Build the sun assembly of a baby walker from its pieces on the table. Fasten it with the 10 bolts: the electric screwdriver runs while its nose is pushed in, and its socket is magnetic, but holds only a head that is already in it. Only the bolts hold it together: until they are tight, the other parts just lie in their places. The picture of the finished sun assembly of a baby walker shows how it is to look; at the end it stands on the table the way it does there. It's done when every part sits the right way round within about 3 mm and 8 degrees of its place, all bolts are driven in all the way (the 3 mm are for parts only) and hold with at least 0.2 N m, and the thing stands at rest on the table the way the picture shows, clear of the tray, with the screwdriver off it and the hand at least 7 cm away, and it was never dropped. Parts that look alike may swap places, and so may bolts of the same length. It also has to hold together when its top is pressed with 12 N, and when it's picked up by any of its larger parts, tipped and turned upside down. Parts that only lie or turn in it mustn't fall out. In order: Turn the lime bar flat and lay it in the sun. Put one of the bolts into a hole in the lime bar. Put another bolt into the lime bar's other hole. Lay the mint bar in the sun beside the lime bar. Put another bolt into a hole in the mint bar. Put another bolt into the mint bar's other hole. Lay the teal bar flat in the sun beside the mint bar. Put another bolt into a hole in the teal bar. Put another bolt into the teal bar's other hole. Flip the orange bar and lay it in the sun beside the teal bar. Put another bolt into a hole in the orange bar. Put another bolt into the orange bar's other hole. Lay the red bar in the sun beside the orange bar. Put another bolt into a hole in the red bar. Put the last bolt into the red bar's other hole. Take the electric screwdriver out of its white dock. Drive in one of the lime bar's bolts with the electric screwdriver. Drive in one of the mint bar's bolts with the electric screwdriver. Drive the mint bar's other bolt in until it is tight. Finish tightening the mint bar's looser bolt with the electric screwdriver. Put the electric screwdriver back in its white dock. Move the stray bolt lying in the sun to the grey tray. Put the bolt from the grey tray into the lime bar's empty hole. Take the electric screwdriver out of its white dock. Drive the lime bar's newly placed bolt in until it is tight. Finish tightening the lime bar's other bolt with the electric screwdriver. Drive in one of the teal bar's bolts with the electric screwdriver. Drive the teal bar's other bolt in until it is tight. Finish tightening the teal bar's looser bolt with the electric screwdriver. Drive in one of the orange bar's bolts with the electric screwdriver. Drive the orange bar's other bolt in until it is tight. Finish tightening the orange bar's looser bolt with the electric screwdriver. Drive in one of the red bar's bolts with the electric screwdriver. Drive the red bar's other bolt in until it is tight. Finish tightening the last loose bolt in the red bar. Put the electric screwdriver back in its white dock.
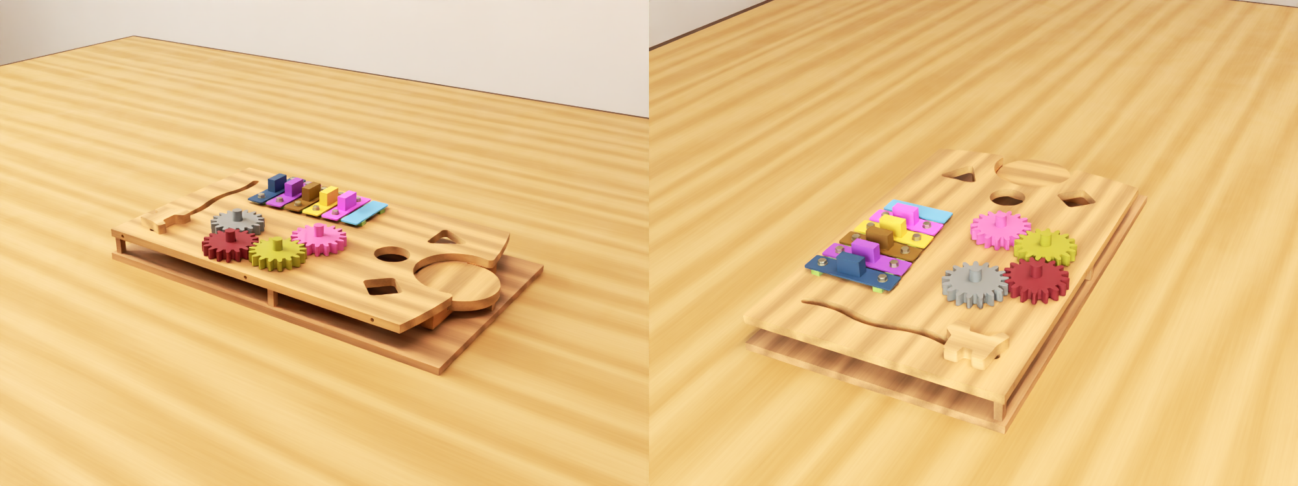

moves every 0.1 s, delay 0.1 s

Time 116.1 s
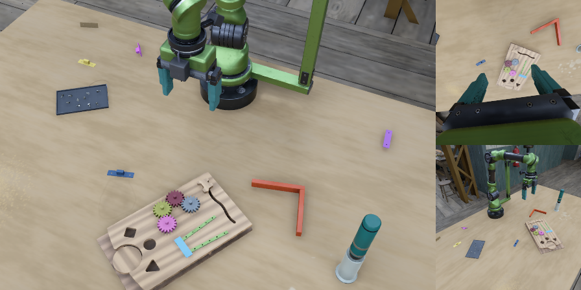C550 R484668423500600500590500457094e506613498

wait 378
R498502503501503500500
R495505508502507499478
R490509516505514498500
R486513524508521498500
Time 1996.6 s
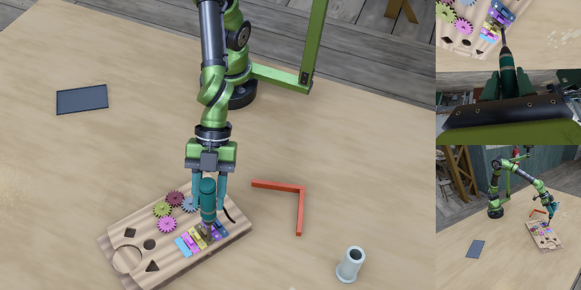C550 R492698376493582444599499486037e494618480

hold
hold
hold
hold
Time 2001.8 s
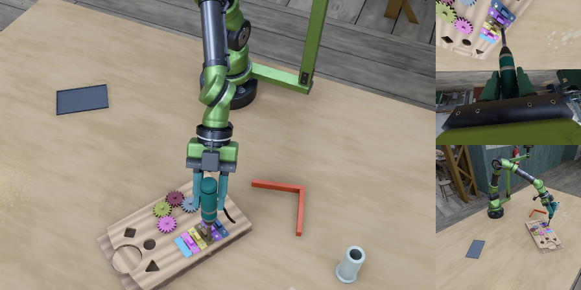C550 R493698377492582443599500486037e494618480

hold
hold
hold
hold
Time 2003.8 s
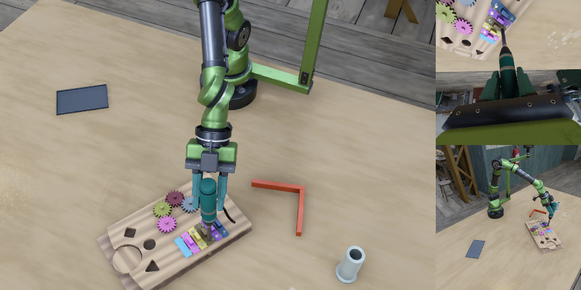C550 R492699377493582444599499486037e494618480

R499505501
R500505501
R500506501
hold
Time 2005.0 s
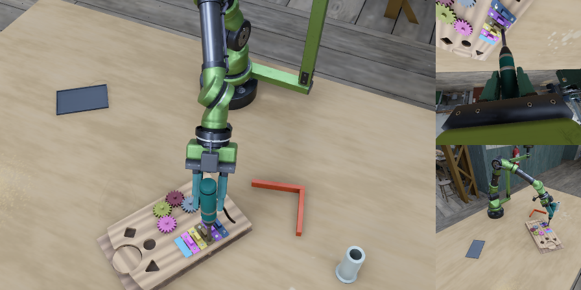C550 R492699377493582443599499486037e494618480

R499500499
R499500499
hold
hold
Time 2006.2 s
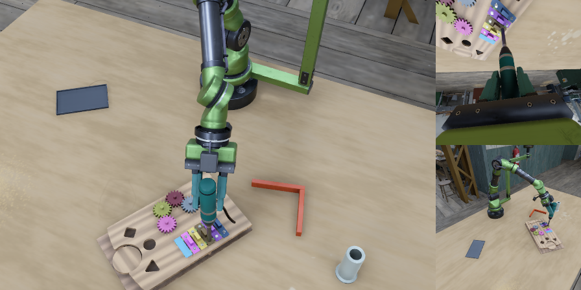C550 R492699376493582444599499486037e494618479

hold
hold
hold
hold
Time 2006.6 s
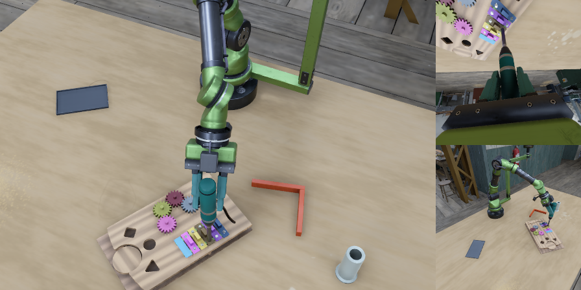C550 R492699376493582444599499486037e494618479

hold
hold
hold
hold
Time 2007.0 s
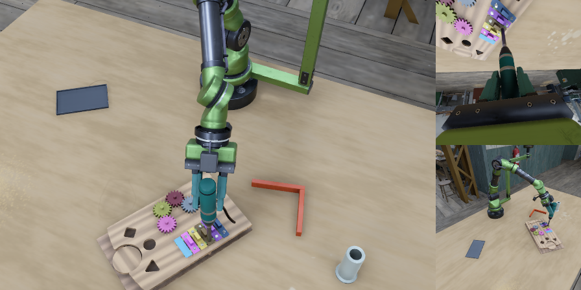C550 R492699376493582444599499486037e494618479

hold
hold
hold
hold
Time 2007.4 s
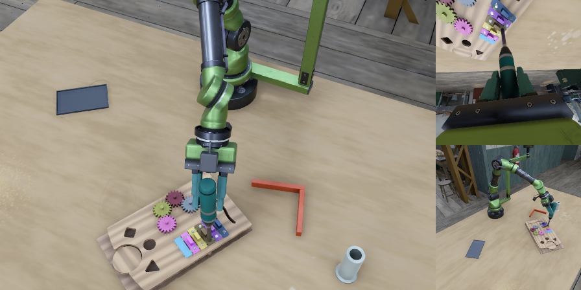C550 R492699376493582444599499486037e494618479

hold
hold
hold
hold
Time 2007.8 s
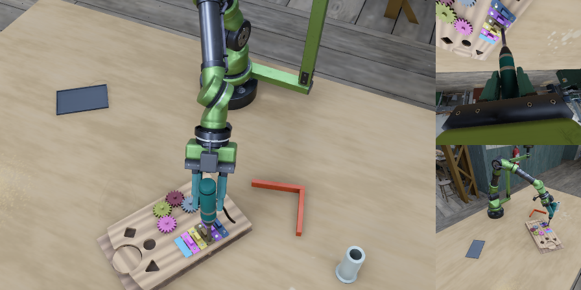C550 R492699376493582444599499486037e494618479

hold
hold
hold
hold
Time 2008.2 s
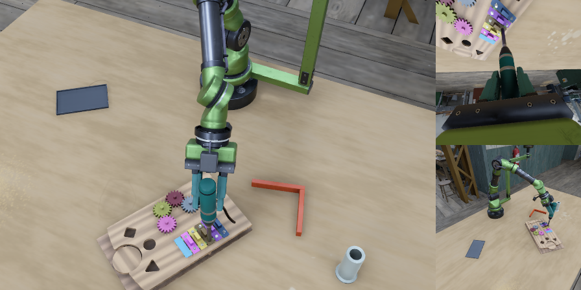C550 R492699376493582444599499486037e494618479

hold
hold
hold
R500501500
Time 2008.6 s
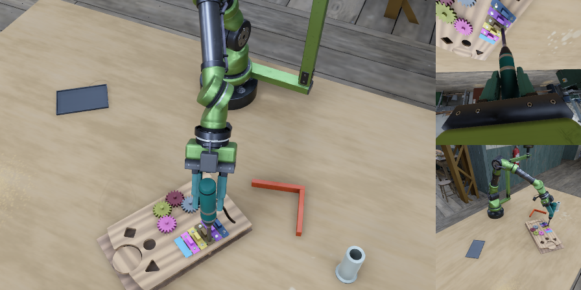C550 R492699376493582444599499486037e494618479

R502501500501500503500
R507501499501500506500
R510502499502500509500
R513502499502500512500
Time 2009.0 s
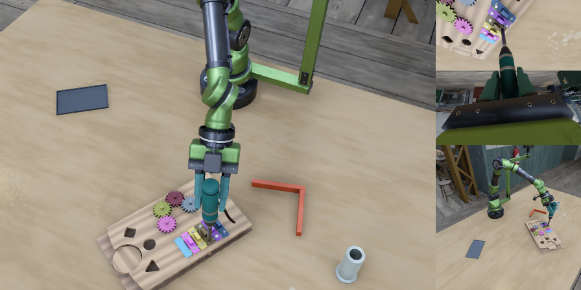C550 R494699376489582444599504486037e496618479

R515503499502500512500
R515504499502500512500
R515505498502500512500
R514506498502500512500
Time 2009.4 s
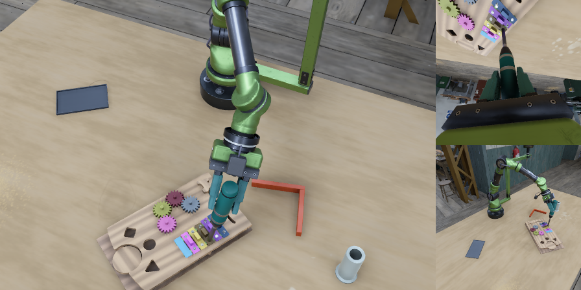C550 R499699376476581446597520486037e503619475

R513506499502500511500
R509505499501500507500
R505504499501501503500
R502503499501501501500
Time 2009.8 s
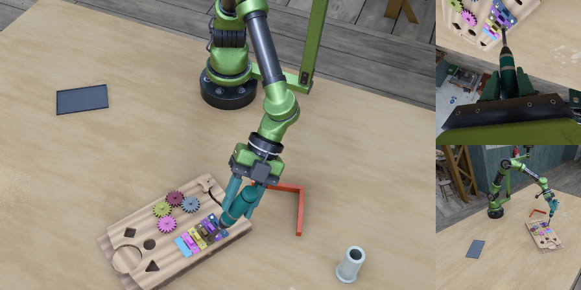C550 R506701375461576448592538487037e508621471

R501501500
hold
R499500500
R500499500
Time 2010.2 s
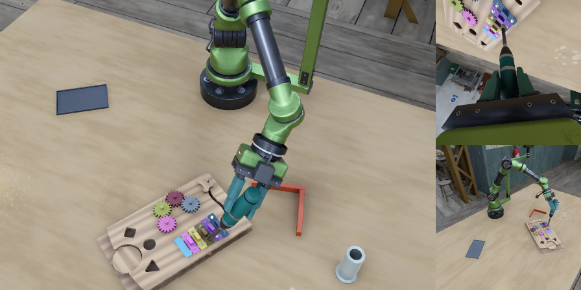C550 R507701375459575448591540487037e509621470

R500497500
R500495500
R500492500
R497489501499500498500
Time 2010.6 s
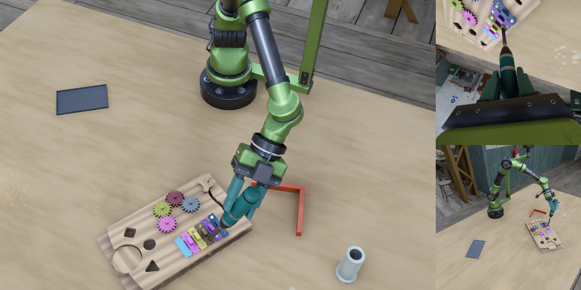C550 R506700375460576449591539487037e508621470

R493487502499500495500
R487488506499500492500
R483491509499500489500
R478494512498500488500
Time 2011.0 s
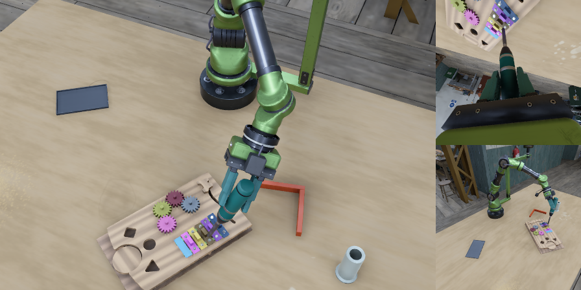C550 R504696376465578448593534487037e506619475

R474495514498500487500
R474496516498500487500
R474499517499500488500
R477501516499500490500
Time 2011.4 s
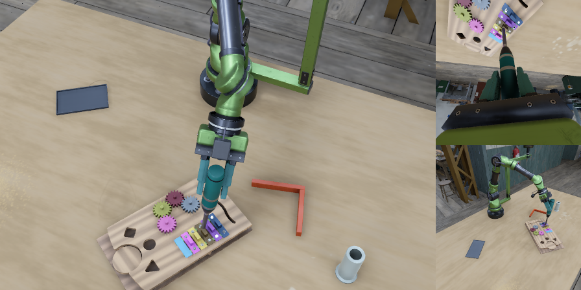C550 R493694382482582445598512486037e501616485

R481501513499500492500
R488500509499501496500
hold
R500499500500500500500
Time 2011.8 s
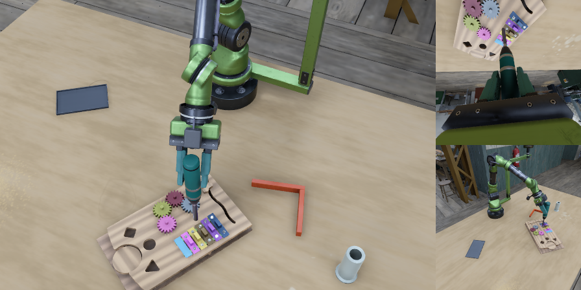C550 R484695388492582444599500485037e499614490

hold
hold
hold
hold
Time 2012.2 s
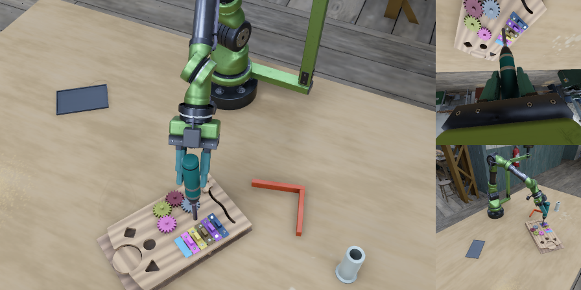C550 R484695388492582444599500485037e499614490

hold
hold
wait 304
R501499500500500499500
R501500500500502499500
